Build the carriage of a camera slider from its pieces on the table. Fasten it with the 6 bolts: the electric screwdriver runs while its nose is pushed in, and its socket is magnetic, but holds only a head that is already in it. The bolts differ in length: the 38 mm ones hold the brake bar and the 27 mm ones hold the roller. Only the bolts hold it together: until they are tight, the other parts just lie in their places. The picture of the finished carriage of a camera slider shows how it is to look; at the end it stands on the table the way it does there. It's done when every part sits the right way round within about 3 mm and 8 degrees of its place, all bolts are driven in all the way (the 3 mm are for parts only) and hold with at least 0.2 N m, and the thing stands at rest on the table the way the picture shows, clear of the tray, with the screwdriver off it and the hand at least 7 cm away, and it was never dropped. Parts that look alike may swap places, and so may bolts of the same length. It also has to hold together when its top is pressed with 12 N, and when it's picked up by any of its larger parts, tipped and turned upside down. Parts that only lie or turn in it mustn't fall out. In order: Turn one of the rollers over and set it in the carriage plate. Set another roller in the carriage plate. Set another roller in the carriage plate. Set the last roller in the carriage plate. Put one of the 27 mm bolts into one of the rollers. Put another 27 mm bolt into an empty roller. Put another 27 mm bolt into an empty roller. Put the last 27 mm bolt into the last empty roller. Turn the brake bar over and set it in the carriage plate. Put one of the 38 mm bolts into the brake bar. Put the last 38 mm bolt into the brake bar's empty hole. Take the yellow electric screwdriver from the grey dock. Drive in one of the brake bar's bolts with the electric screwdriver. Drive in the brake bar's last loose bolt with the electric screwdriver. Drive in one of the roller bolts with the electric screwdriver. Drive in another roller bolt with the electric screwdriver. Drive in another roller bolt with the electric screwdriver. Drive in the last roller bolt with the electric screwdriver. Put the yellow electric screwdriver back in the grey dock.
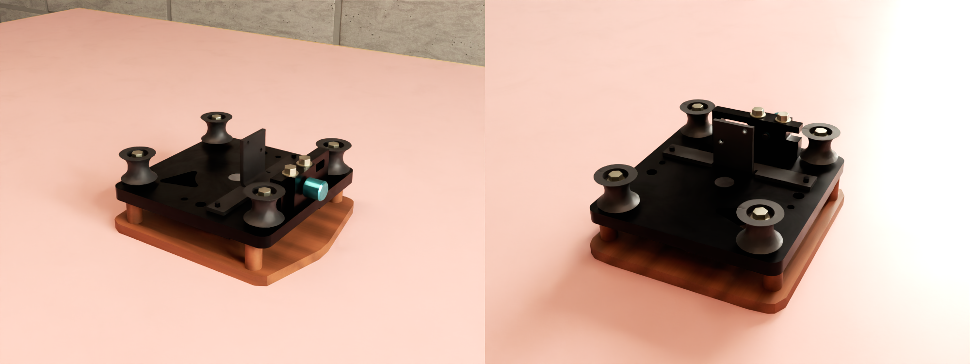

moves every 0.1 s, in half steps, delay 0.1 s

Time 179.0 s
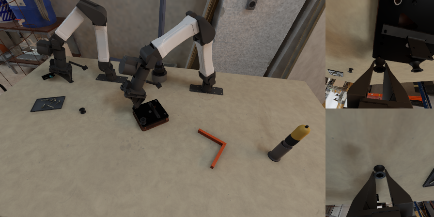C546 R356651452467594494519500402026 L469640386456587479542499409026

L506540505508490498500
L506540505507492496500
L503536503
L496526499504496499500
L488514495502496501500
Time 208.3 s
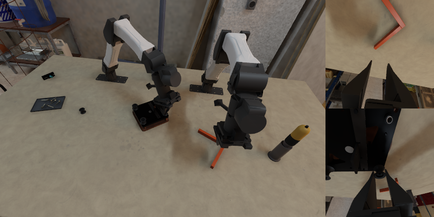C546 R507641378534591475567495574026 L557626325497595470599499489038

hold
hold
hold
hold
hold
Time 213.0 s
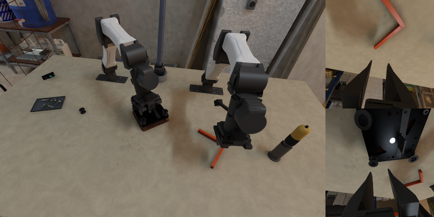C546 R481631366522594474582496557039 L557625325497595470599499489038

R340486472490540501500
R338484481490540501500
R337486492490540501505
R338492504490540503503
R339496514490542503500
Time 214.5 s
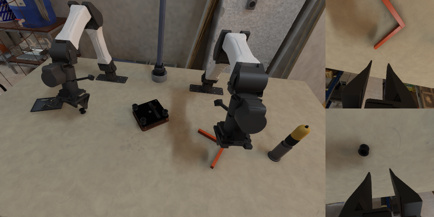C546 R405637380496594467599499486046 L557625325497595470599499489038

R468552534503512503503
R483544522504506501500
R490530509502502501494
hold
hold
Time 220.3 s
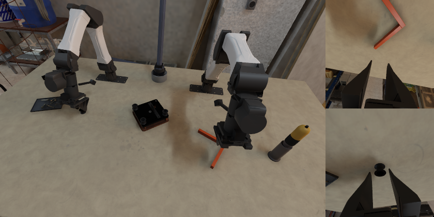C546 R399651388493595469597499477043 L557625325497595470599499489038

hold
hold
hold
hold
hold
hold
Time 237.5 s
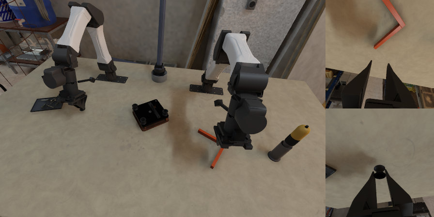C546 R403643384495594466598499482026 L557625325497595470599499489038

R649438468493444498500
R654452478496444499500
R653456482494444500500
R659460487491444498500
R660466492489446497500
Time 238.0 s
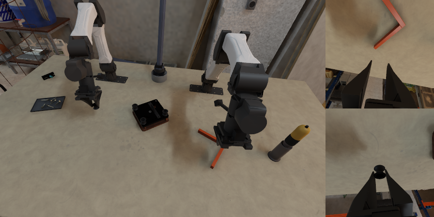C546 R427634378507591460599499513026 L557625325497595470599499489038

R664472497488446495500
R666476503486446496500
R667480509486446494500
R668486517486446494500
R660502534488448493500
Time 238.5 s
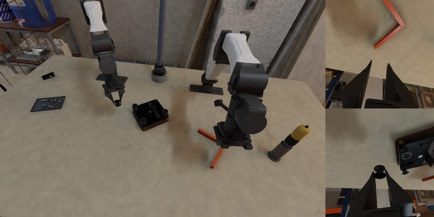C546 R454630380521589459590499543026 L557625325497595470599499489038

R653516551492448494500
R648524563492448494500
R642528571494448493500
R635530577494450493500
R625532578494454493500
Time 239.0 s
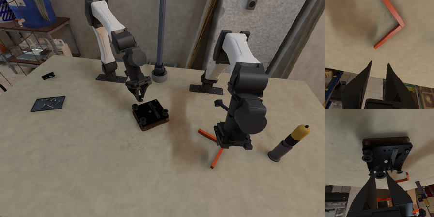C546 R479630390535586463574499567026 L557625325497595470599499489038

R603538568496462495500
R577548556497472497500
R545558541499482498500
R521562527502490501500
R507552517
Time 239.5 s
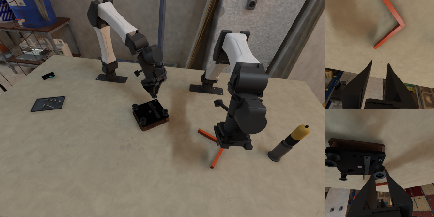C546 R494635401543584469560499580026 L557625325497595470599499489038

hold
hold
R509516502
hold
hold
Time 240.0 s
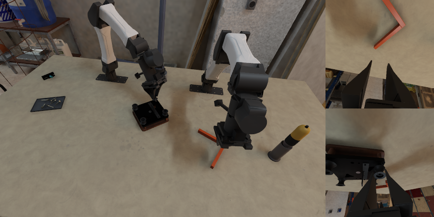C546 R494638402543585469559499580026 L557625325497595470599499489038

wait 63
R503516503
R502518501
R500522500501498502500
R501524498
R501526498501496504500
R499528498
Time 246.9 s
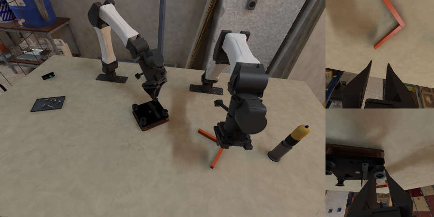C546 R494639401544584469559499581026 L557626325497595470599499489038

R500528500
R498530501
R500528500501498504500
R507518494500498500500
R516506489498500499500
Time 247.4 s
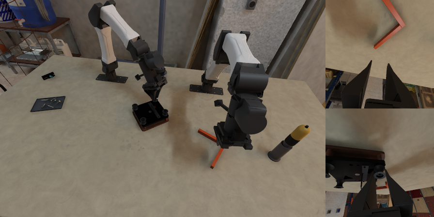C546 R494641401543585469559499581026 L557626325497595470599499489038

R519502486497500497500
R521502486
R520504484499502496500
hold
R516508489506502505500
R510510493512502513500
R507508496518500520500
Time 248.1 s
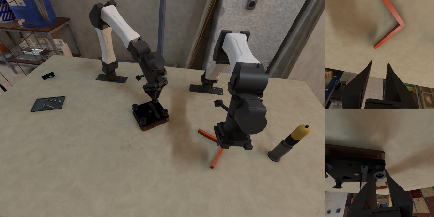C546 R495641400543585470559499581026 L557626325497595470599499489038

R505508496519500523500
R504508499521500523500
R504508499519500522500
R502508499516500518500
hold
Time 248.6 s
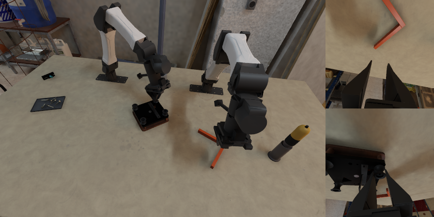C546 R495641400532592479559498581026 L557626325497595470599499489038

R502506499
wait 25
R504504499
R504500499500500500500
R502496499499500498514
R502496499499500498512
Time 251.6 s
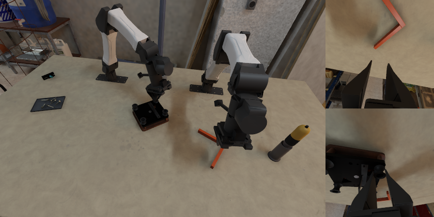C546 R495642400529594481559498581026 L557626325497595470599499489038

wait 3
R495498506502498501500
R492492507503498503500
R490468503501500502500
R486442494500502500500
R481418477495508497500
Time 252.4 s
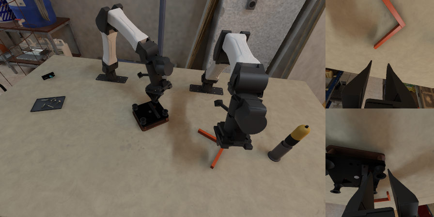C546 R494642401528594482559498581038 L557626325497595470599499489038

R470404455492516494500
R444410431492528494500
R411428418495538497505
R385448413498546501500
R368466414501550502500
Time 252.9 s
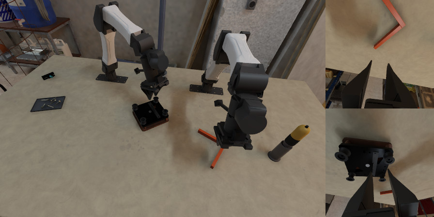C546 R489631392528593477567498575043 L557626325497595470599499489038

R360472420501552504497
R357472425501552502500
R355468432498550501500
R353468439498550501500
R349468447496550501500
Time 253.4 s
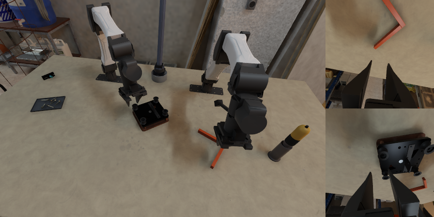C546 R466631379518595473585498553040 L557626325497595470599499489038

R347470455498550501503
R344472465499552502500
R342474474499552502500
R342474482499552502500
R345472490499552502500
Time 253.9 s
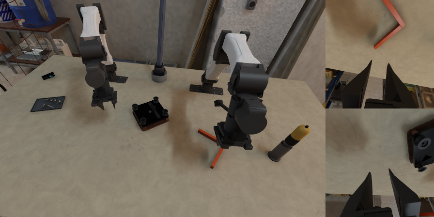C546 R440630371509595471596499527043 L557626325497595470599499489038

R343470498499552502500
R342468507499552502505
R342468515499552502500
R342468524499552502500
R345468533499554502500
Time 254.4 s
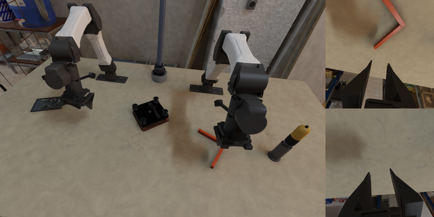C546 R414629371500596472600499498048 L557626325497595470599499489038

R348470543499554502500
R351470552499554502500
R354468564499554502500
R359466573499554502500
R362464583499554502500
